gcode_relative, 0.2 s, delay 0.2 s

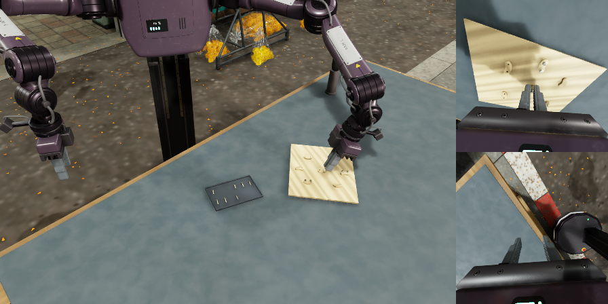R 504 -330 156, 0 0 -100, -100 0 0, 44. L 537 416 32, -6 -33 -94, 98 -17 0, 6. Base. Camera 1271 -79 772, -75 18 -64, 24 97 -1

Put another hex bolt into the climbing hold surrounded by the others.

T2 G91 G1 X0.2 Y0.0 Z-0.5 A0.0 B0.0 C0.0 S0.0
